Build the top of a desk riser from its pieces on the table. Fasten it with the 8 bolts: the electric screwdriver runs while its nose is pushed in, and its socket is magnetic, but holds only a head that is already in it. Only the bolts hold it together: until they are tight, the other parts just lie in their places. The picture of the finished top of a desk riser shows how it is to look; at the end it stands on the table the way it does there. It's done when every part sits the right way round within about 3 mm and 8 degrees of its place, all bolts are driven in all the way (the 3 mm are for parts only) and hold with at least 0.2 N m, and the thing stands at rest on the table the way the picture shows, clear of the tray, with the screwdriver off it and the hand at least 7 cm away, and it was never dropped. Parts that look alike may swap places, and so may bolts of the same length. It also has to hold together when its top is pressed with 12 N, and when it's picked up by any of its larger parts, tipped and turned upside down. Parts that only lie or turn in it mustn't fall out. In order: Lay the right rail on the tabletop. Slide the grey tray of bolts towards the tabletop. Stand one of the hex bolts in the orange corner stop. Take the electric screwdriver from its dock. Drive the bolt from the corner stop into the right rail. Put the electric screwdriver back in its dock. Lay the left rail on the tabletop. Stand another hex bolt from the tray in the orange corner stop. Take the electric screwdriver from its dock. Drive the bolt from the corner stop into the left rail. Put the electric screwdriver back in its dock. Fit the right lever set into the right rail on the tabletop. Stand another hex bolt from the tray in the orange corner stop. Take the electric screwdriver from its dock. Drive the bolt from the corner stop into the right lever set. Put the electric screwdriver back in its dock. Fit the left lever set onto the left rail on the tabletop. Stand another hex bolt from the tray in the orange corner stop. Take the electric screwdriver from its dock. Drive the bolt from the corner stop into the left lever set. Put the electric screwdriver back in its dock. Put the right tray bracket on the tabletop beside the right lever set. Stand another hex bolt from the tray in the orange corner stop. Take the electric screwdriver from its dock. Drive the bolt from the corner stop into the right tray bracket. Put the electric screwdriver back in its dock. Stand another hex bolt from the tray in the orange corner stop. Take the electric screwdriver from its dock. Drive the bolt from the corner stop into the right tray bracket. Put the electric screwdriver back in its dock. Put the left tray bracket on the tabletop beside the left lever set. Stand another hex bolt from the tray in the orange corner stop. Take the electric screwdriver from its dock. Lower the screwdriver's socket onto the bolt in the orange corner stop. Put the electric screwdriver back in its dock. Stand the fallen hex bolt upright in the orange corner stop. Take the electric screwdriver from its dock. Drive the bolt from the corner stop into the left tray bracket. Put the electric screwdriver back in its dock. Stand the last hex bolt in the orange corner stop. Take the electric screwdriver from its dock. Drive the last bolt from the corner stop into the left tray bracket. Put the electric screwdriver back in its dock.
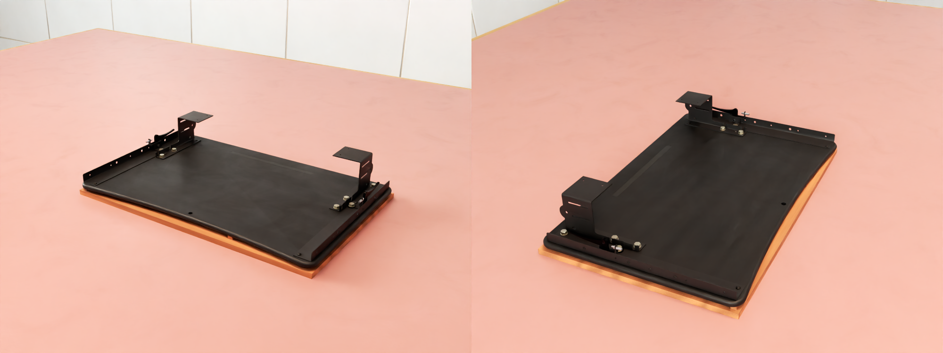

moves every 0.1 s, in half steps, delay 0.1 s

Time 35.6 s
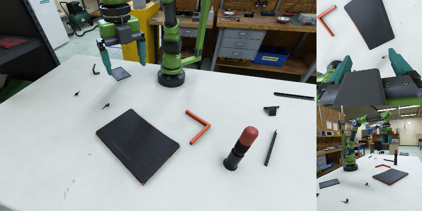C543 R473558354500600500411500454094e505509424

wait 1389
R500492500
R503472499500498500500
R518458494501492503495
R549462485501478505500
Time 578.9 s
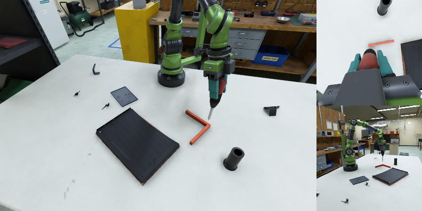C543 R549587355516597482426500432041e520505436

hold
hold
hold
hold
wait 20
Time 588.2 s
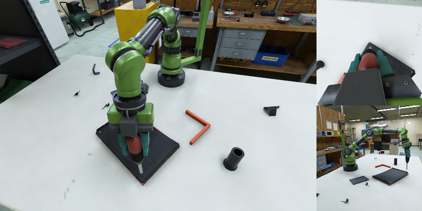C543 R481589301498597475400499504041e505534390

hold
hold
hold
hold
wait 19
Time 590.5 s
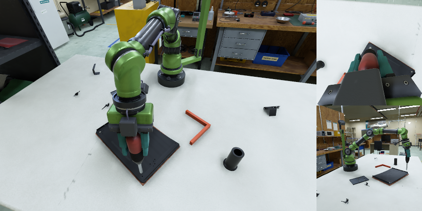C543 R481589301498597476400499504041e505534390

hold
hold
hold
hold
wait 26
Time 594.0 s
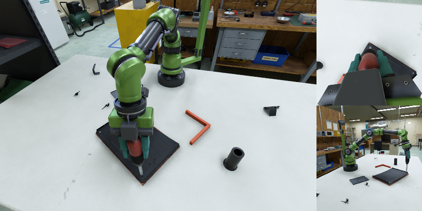C543 R481593301498597476400499504041e505535390

R502504501
hold
hold
hold
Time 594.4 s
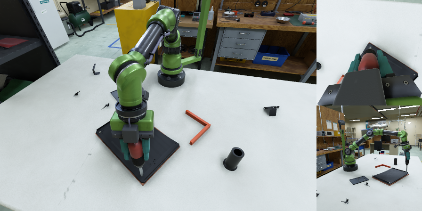C543 R481595301499597476400499504041e506535390

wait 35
R498498499
R499498497503500499500
R499498497
hold
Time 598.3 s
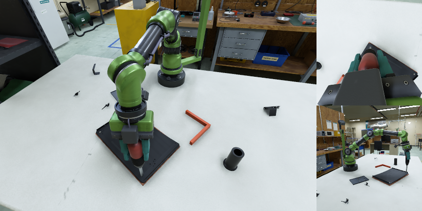C543 R481595301499597477400500504041e505536389

hold
hold
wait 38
R500502500
R500504500
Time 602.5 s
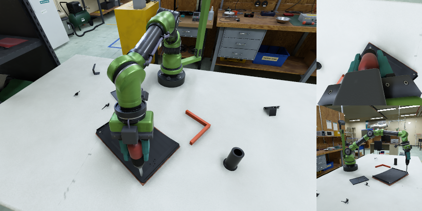C543 R481595301499597477400500504041e505536389

R500506500
R500504500
R500504500
R500502500
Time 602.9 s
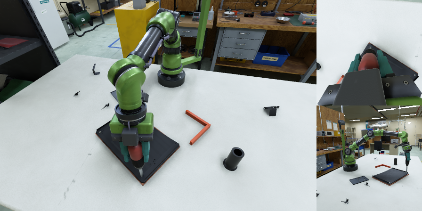C543 R481597301499597477400500504041e505536388

hold
R500500500
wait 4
R503500499
hold
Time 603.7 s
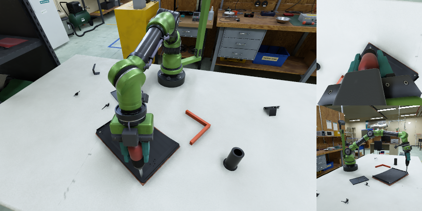C543 R481597301499597477400499504041e505536388

R502500501
R499500502
R497500501
hold
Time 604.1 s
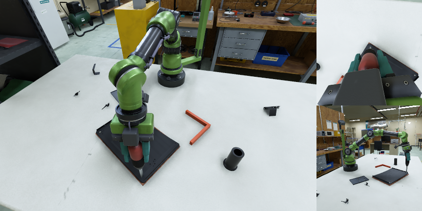C543 R481597301499597477400499504041e505536389

R499500497
hold
R503500499
hold
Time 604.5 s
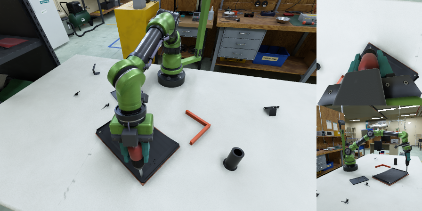C543 R481597301499597477400500504041e505537388

hold
R500500500
hold
hold
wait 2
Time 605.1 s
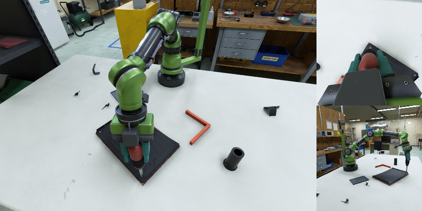C543 R481597301498597477400499504041e505536388

hold
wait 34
R500500500
R500502500
R499504502
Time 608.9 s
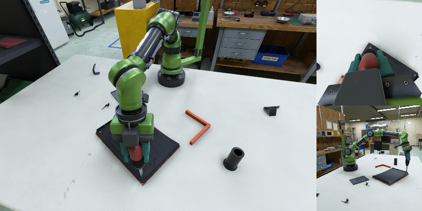C543 R481597301498597477400499504041e505536388

R499506502
R502508501
R502508501
R502508501
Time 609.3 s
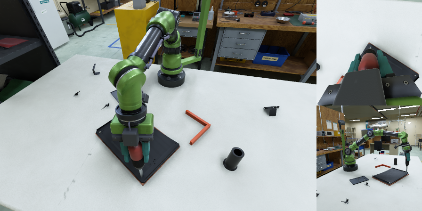C543 R481597301498597476400499504041e505536389

R499510502
hold
hold
hold
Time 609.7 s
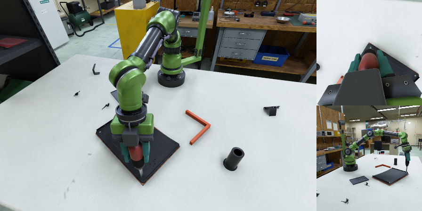C543 R481598301499597476400499503041e505536389

hold
hold
hold
hold
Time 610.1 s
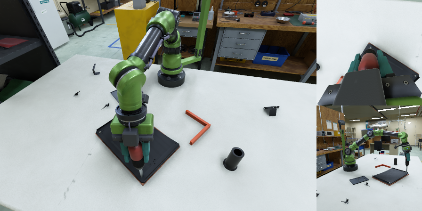C543 R481598301499597476400499503041e505536389

hold
hold
hold
hold
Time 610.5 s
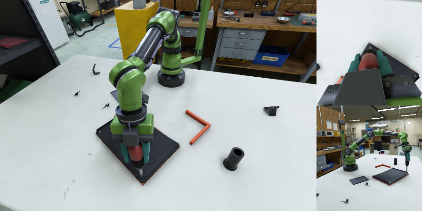C543 R481598301499597476400499503041e505536389

hold
hold
hold
hold
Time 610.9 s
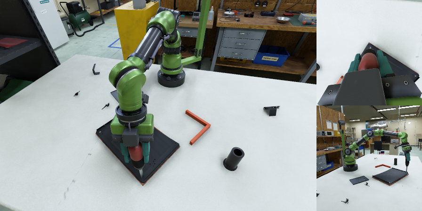C543 R481598301499597476400499503041e505536389

hold
R502508501
hold
R500510500
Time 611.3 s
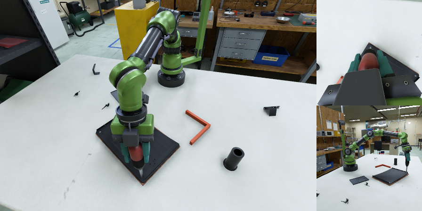C543 R481598301498597476400499503041e505536389

hold
hold
hold
hold
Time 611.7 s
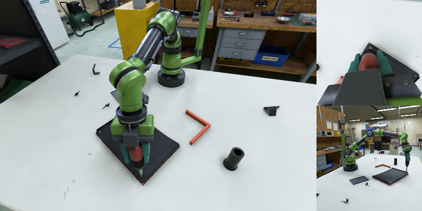C543 R481598301499597476400499503041e505536389

hold
hold
hold
hold
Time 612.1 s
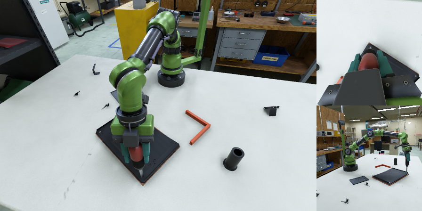C543 R481598301499597476400499503041e505536389

hold
hold
hold
hold
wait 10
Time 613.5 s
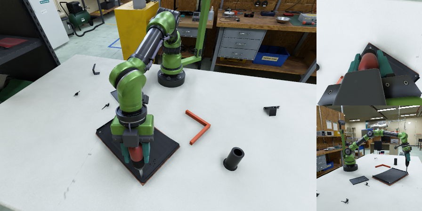C543 R481598301499597476400499503041e505536389

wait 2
Re493502500
hold
R500504500
R500502500
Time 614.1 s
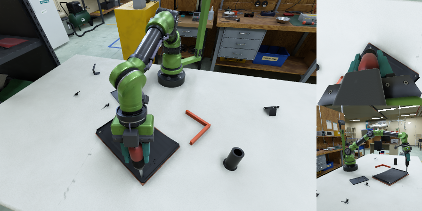C543 R481598301498597477400499503041e505536389

R500498500
R500496500
hold
hold
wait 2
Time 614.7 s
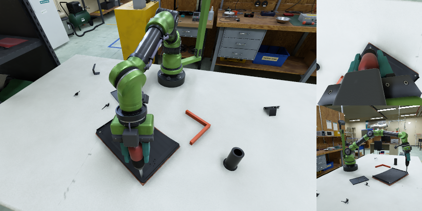C543 R481598301499597477400499504041e504536389

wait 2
R503498499499500502500
R506496501500500504500
R511498502499500509500
R512498503497500512500
R516498505496500514500
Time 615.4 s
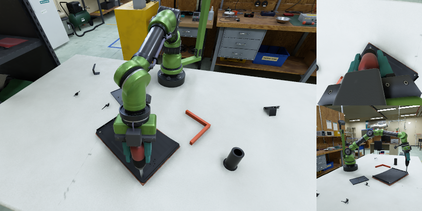C543 R482598301495597476400495504041e507535389

R517498503496500514500
R518498504497500517500
R518500504497500517500
R518500504497500517500
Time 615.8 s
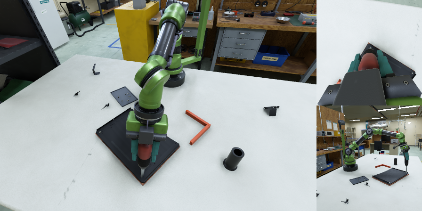C543 R486598302483595474401484504041e513531392

R518502504496500518500
R518502504497498517500
R516502505498498515500
R514502504496500514500
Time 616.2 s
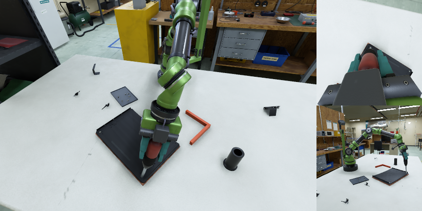C543 R490599303472591471404472504041e521528394

R512502503497500512500
R508500502499500509500
hold
R500496500
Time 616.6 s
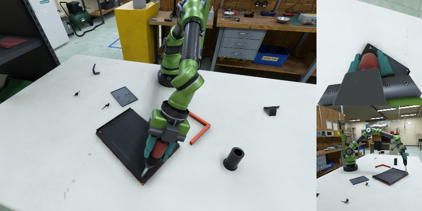C543 R493600304464588469407464505041e526528395

R500494500
R502486501
R504478500
R509474501
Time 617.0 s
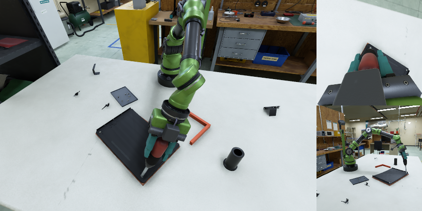C543 R493598304463588469407463505041e526527396

R509470501
R508476502
hold
hold
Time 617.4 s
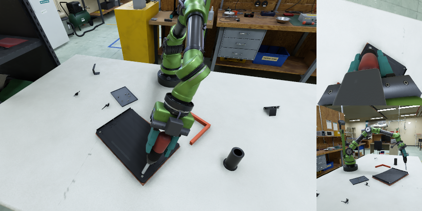C543 R494593304463588469407463505041e526526397

R500498500
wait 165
R504494500
R517482503499496497500
R537468504501492494500
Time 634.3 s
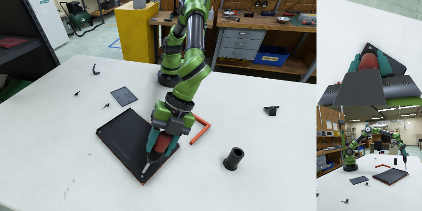C543 R495593304463588469407463505041e526526397

R561462507503486490500
R582462508505482489500
R588462509504480486500
R593466509505478484500
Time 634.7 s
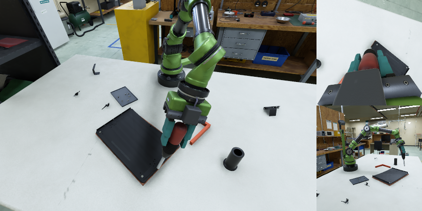C543 R507585305473591468405470495041e527523401

R595468513507478485500
R598474513507478485500
R599476511507478485500
R599478511508478486500
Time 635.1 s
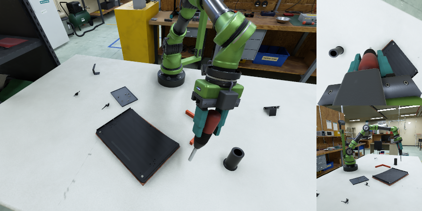C543 R528579308489594469404481478041e529521404

R599484511508478486500
R594488510508480486500
R581490509507482488500
R563494508505484491500
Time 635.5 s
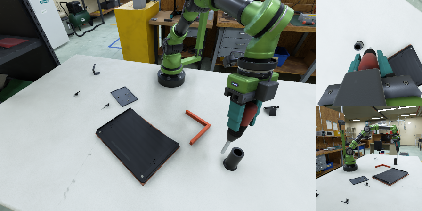C543 R550575311503597475408493461041e532524401

R540504503503490495500
R522512502502496497500
R509506501
R502500501
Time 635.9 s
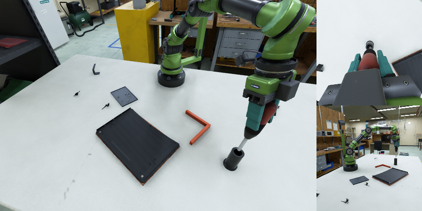C543 R560576312510597478411499454041e534526399

hold
hold
hold
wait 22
R502508501499498497500
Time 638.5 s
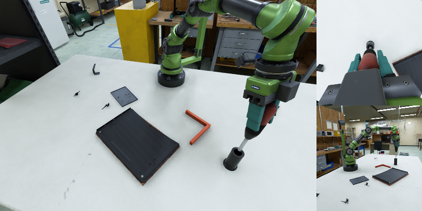C543 R560577312510597478411499454041e534526399

R501522503
R499538502
R500550500
R500558500
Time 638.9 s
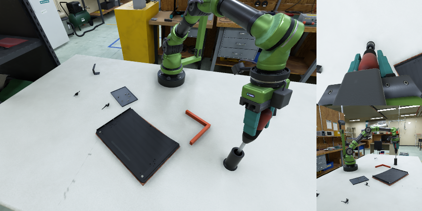C543 R560583312511597478412500453041e534525400

R499556502
R499546502
R500532500
R500524500
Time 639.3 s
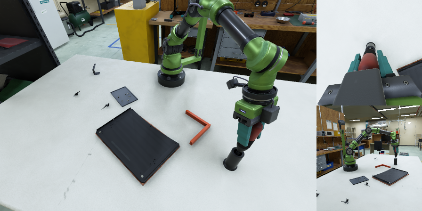C543 R560595312511597478412500453041e534526399

R500518500
R499516502
R499514502
R500508500
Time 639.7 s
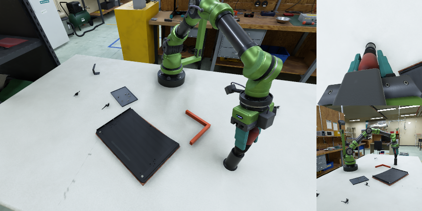C543 R560599312511597478412500453041e534527398

R500502500
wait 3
R502500501500500500517
R502502501
hold
hold
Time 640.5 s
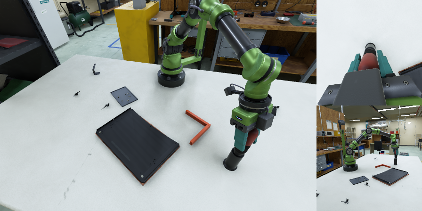C543 R560600312511597478412499453046e534527398

hold
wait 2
R498490499
R498472499
R500454500
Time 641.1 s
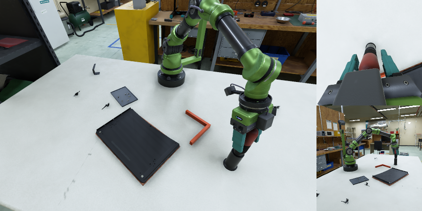C543 R560600312511597478412500453058e534527398

R500440500
R500438500
R500444500
R500456500
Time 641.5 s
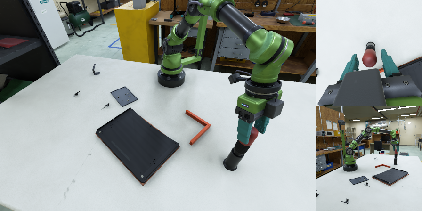C543 R560588312511597478412500453058e534525400

R500468500
R500482500
hold
hold
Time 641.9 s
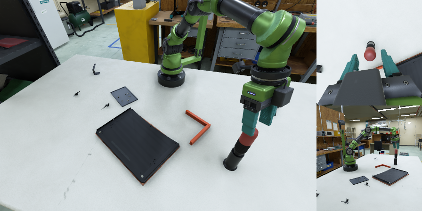C543 R560580312511597478412500453058e534525400

hold
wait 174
R495490501500502500500
R485472505503508499500
R461474514503520499500
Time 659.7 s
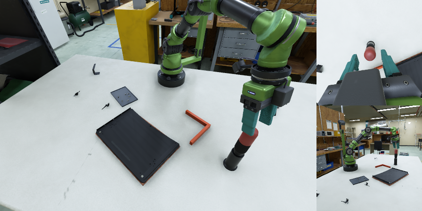C543 R560580312511597478411500454058e534525400

R431492526504532498503
R411504535505542496500
R406508539507546497500
R407510542507546497500
